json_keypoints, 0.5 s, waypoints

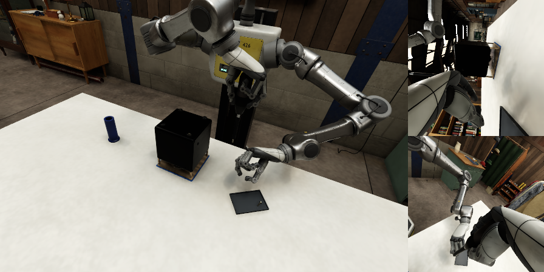R 605 171 331, 0 -1 -100, -31 95 -1, 27, tips 15 27 134, 26 70 135, 7 70 135, -12 47 60. L 633 232 75, 79 -24 -56, 3 93 -36, 4, tips 17 -36 122, 19 -65 124, 7 -48 78, -11 -43 71. Base. Camera 1117 276 599, -73 -30 -62, -43 90 7
{"right": {"points": [605.5, 172.0, 451.0, 612.6, 148.6, 331.2, 598.3, 192.9, 330.8], "thumb": [14.7, 27.2, 133.9], "index": [25.5, 69.7, 135.4], "middle": [6.8, 70.3, 135.3], "ring": [-11.6, 47.1, 60.0]}, "left": {"points": [537.8, 261.4, 142.2, 633.2, 243.4, 70.5, 632.4, 220.8, 79.2], "thumb": [17.3, -36.2, 122.1], "index": [18.6, -65.3, 124.0], "middle": [7.1, -47.8, 77.6], "ring": [-10.7, -43.0, 71.0]}, "base": [0.0, 0.0, 0.000]}

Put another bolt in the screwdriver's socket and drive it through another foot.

{"right": {"points": [566.3, 95.8, 493.6, 563.7, 79.3, 373.7, 565.7, 111.2, 373.5], "thumb": [18.8, 57.2, 123.9], "index": [23.2, 55.6, 130.6], "middle": [6.5, 55.5, 128.7]}, "left": {"points": [576.2, 285.8, 168.5, 629.8, 254.2, 65.2, 638.3, 235.6, 78.1], "thumb": [17.3, -36.1, 122.1], "index": [18.8, -64.7, 123.2], "middle": [7.1, -46.6, 80.0], "ring": [-10.7, -43.0, 71.2]}}
